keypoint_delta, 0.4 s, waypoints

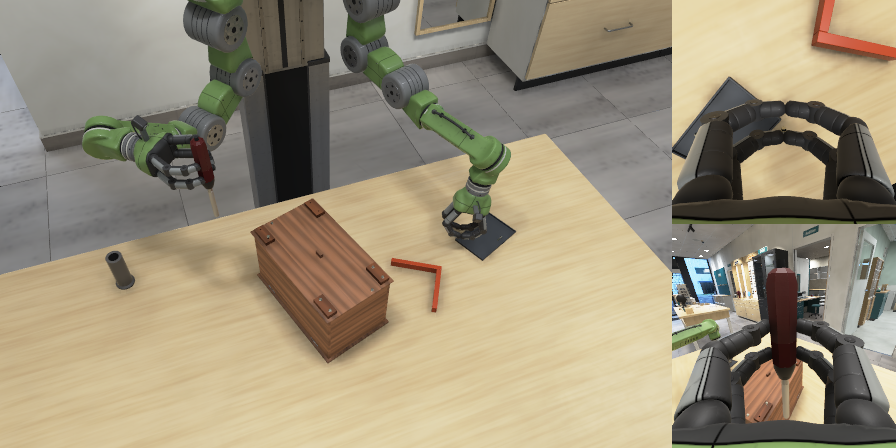R -262 792 822, 90 -7 -42, -42 3 -91, 23, tips 19 -20 145, 18 19 145, -18 19 145, -18 -20 145. L 333 1176 967, -15 98 -16, -99 -13 10, 0, tips 18 7 130, 18 -6 129, -18 -7 130, -18 7 130. Base. Camera 1988, 0 76 65, 100 0 0

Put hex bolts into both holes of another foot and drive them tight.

R499500500494500487506499513t500522490i499466482m499466482r499534482 L365413469492499506491499499t500499499i500501499m500502499r500498499
